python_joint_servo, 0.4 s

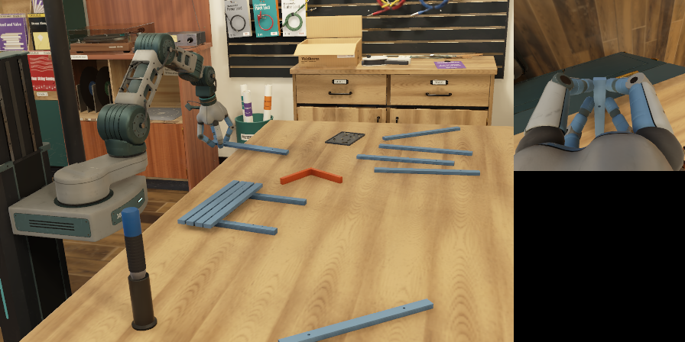R joints -70 -13 39 85 2 41 49, 192 669 786, 6 25 -97, 84 51 19, 30, tips 0 -24 156, 25 0 157, 0 25 157, -24 0 157. Torso joints 473. Base. Camera 1007 -1332 1400, -30 90 -32, 95 30 -5
arm.servo_j([-1.219, -0.224, 0.676, 1.478, 0.033, 0.722, 0.856])
arm.gripper.move(0.030)
arm.move_thumb(0.000, -0.024, 0.156)
arm.move_index(0.025, 0.000, 0.157)
arm.move_middle(0.000, 0.025, 0.157)
arm.move_ring(-0.024, 0.000, 0.157)
torso.move(0.473)
base.move(0.000, 0.000, 0.000)

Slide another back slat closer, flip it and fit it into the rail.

arm.servo_j([-1.165, -0.355, 0.508, 2.085, 0.128, -0.217, 0.937])
arm.gripper.move(0.015)
arm.move_thumb(0.000, -0.016, 0.153)
arm.move_index(0.009, 0.000, 0.149)
arm.move_middle(0.000, 0.010, 0.150)
arm.move_ring(-0.007, 0.000, 0.149)
